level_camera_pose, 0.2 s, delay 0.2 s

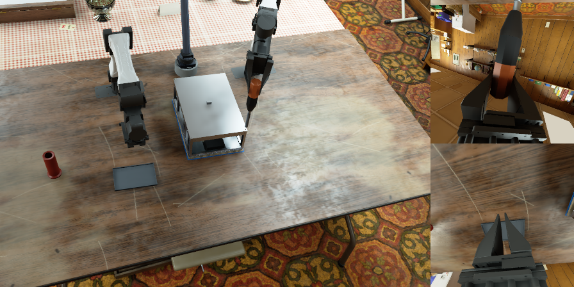R -185 1226 998, -1 100 0, 96 0 29, 11. L 218 989 1026, -13 33 -94, 99 0 -14, 34. Camera 2071, 7 78 63, 100 -9 0
R454807499499600500596500529011 L555747507487533406599500486034

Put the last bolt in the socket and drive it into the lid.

L555748506487533406599500486024
